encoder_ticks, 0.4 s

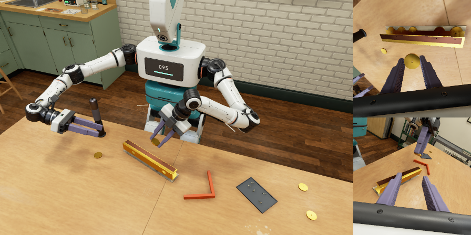R joints 80 41 -79 54 -28 94 -108, 523 -152 209, -27 91 -32, 90 36 26, 50. L joints 63 42 -44 114 -95 89 -131, 462 95 179, 19 -50 -84, 27 85 -45, 38. Torso joints 276. Base. Camera 1102 401 895, -73 -25 -64, -34 94 2
2960,2515,1145,2658,1734,3113,815,50,2764,2528,1544,3339,970,3066,558,38,276,0,0,2048

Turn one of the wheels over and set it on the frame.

2954,2513,1143,2656,1732,3112,810,50,2901,2440,1344,3221,941,3199,439,0,282,0,0,2048
